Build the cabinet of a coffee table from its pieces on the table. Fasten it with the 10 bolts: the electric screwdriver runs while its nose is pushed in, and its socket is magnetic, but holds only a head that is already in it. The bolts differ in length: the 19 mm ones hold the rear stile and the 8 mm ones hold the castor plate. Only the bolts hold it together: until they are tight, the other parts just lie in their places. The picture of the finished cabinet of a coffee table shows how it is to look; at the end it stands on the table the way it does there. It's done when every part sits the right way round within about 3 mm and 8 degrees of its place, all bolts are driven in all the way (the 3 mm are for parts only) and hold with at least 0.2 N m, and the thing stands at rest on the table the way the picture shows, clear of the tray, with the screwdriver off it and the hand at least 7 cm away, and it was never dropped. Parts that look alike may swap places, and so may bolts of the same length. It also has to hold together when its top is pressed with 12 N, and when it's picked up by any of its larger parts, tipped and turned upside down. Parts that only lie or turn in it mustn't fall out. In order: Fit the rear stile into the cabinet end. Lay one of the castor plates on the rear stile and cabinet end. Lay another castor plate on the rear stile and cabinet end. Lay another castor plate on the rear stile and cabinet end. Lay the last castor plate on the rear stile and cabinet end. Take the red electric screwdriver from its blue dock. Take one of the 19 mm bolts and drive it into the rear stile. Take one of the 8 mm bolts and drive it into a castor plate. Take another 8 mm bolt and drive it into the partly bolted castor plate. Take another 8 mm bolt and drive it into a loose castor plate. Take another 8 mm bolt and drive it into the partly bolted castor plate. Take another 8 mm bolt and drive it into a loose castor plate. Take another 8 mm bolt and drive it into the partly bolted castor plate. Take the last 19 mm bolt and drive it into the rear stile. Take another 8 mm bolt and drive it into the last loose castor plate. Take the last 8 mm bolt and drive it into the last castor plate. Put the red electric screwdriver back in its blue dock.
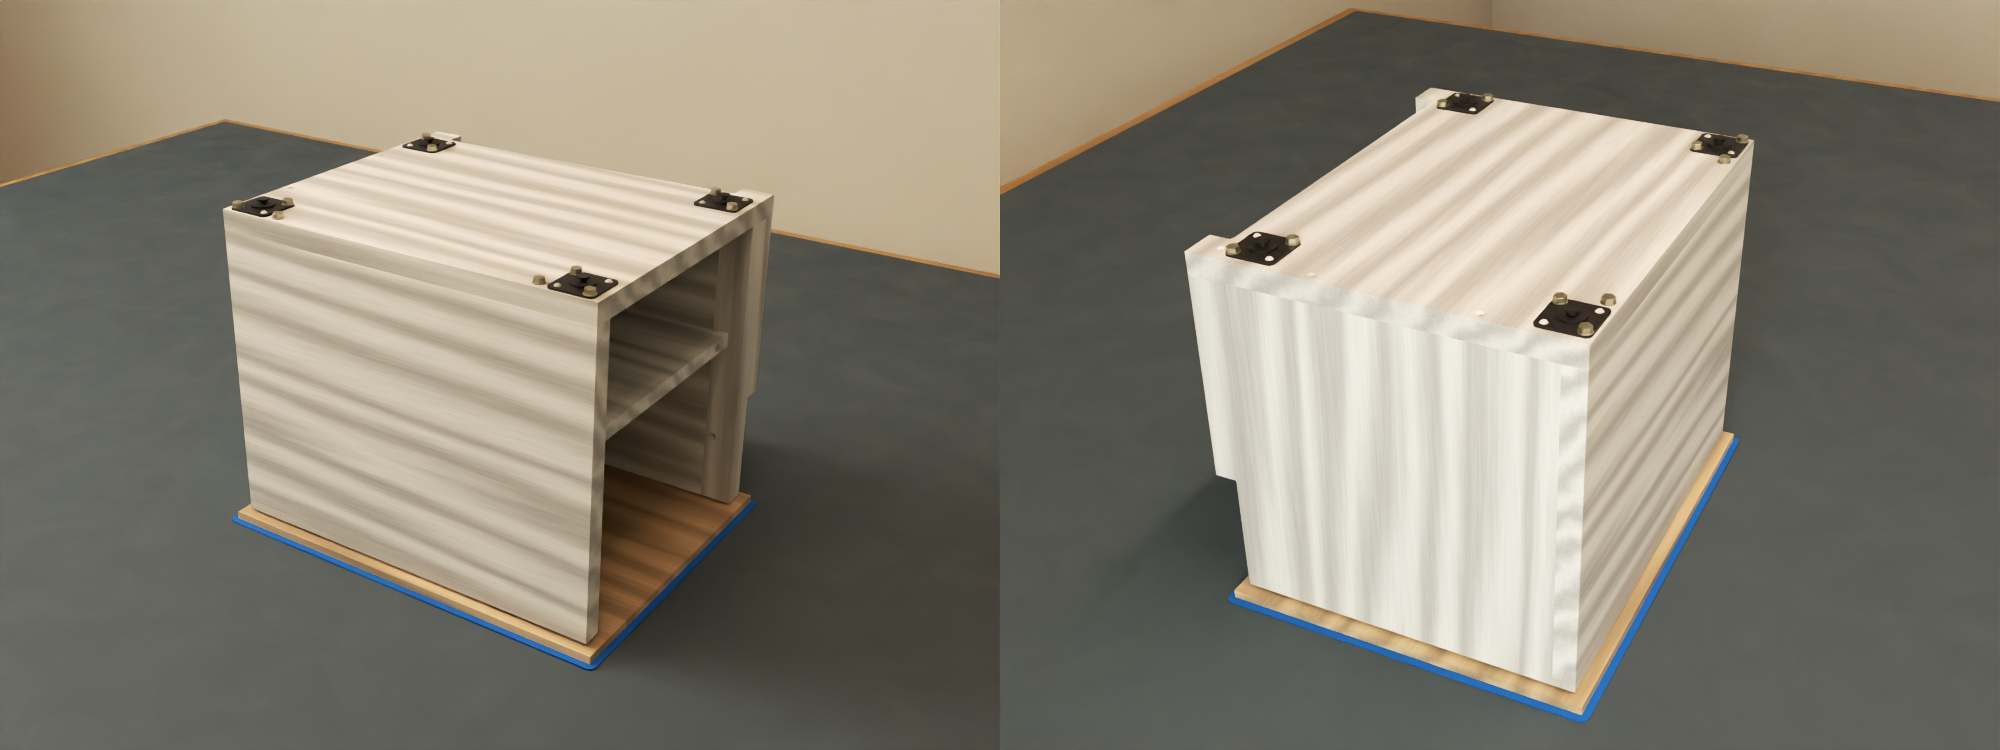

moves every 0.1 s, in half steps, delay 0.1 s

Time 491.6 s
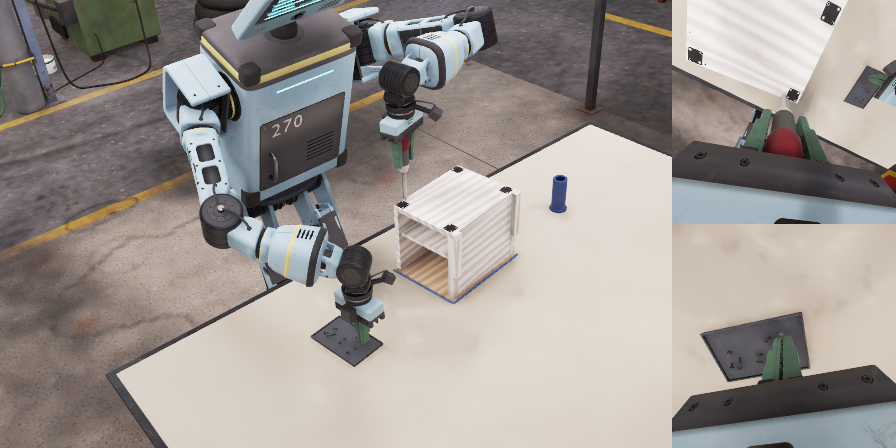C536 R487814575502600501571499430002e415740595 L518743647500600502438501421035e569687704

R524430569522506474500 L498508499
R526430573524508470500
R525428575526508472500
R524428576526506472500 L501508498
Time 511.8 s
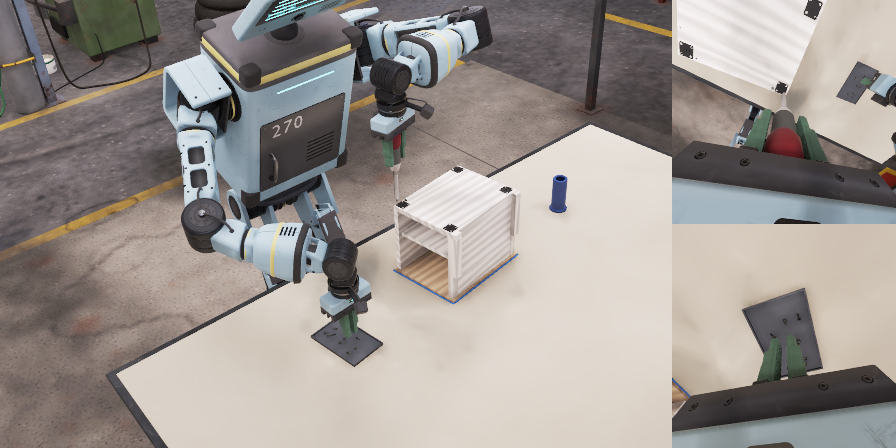C536 R480813575500600501422501438009e406742594 L513738642500600502438501421035e565684699

R498526496497502500500
R500514500
hold
hold
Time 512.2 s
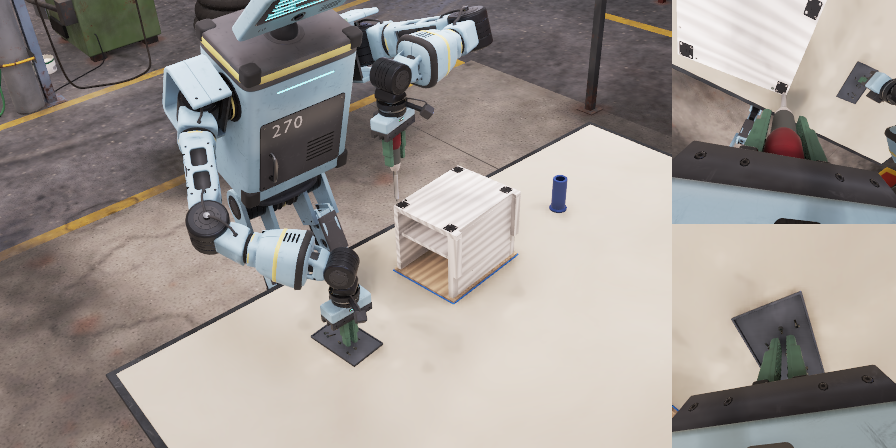C536 R480817575499600500420499440009e408744595 L513738642500600502438501421035e565684699

hold
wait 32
R501502498 L500502500
R502508497 L500508500
R504510498 L499510502
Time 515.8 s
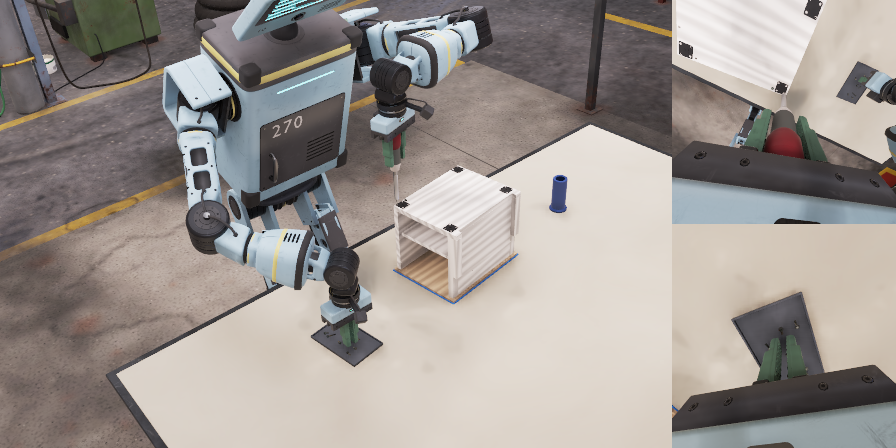C536 R480818574500600499420499440009e408744595 L513739642500600502438501421035e565684699

R504508498 L500506500
R501506498 L500504500
R500506500 L500504500
R500504500 L499504502
